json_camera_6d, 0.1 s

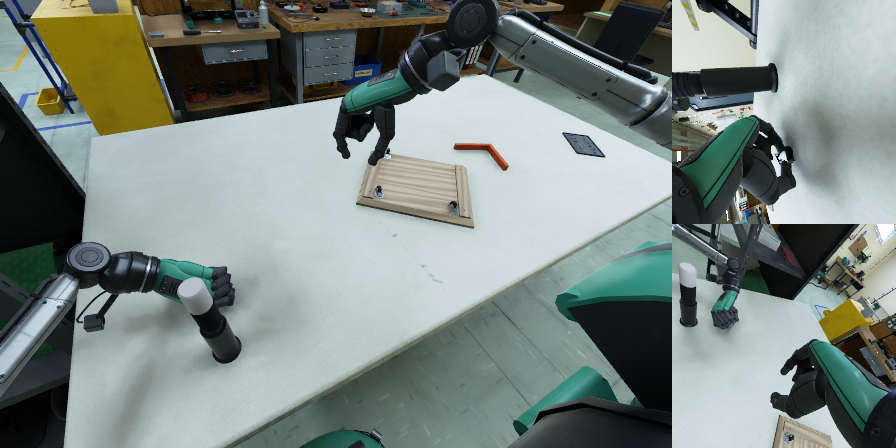R 39 -115 471, -6 68 73, -95 -27 17, 17, tips 15 24 125, 15 69 125, 7 44 74, -10 40 66, -21 39 60. L -223 119 578, 31 -3 95, -84 -47 26, 5, tips 18 -32 107, 18 -59 108, 7 -45 63, -10 -41 57, -21 -41 52. Base. Head -27 40. Camera 525, 6 -68 -73
{"right": {"position": [0.039, -0.115, 0.471], "rotation": [-0.315, 0.681, -0.661, -0.947, -0.272, 0.170], "gripper": 0.017, "thumb": [0.015, 0.024, 0.125], "index": [0.015, 0.069, 0.125], "middle": [0.007, 0.044, 0.074], "ring": [-0.010, 0.040, 0.066], "little": [-0.021, 0.039, 0.060]}, "left": {"position": [-0.223, 0.119, 0.578], "rotation": [-0.443, 0.880, 0.170, -0.841, -0.473, 0.261], "gripper": 0.005, "thumb": [0.018, -0.032, 0.107], "index": [0.018, -0.059, 0.108], "middle": [0.007, -0.045, 0.063], "ring": [-0.010, -0.041, 0.057], "little": [-0.021, -0.041, 0.052]}, "base": [0.000, 0.000, 0.000], "head": [-0.473, 0.698]}

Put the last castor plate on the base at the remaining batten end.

{"right": {"position": [0.039, -0.115, 0.471], "rotation": [-0.315, 0.681, -0.661, -0.947, -0.273, 0.170], "gripper": 0.017, "thumb": [0.015, 0.024, 0.125], "index": [0.015, 0.070, 0.126], "middle": [0.006, 0.043, 0.074], "ring": [-0.010, 0.040, 0.066], "little": [-0.021, 0.039, 0.060]}, "left": {"position": [-0.224, 0.117, 0.576], "rotation": [-0.418, 0.902, 0.108, -0.872, -0.432, 0.230], "gripper": 0.000, "thumb": [0.018, -0.036, 0.104], "index": [0.019, -0.054, 0.105], "middle": [0.007, -0.045, 0.063], "ring": [-0.011, -0.042, 0.056], "little": [-0.021, -0.042, 0.051]}, "base": [0.000, 0.000, 0.000], "head": [-0.471, 0.698]}
